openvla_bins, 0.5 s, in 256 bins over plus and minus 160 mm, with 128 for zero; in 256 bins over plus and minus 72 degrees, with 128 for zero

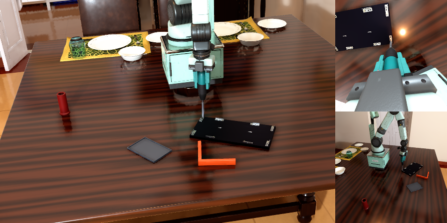R 139 -107 1779, 6 87 48, -95 -10 30, 35. Camera 947, -6 -87 -49

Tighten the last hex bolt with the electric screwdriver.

127 128 130 128 128 128 68
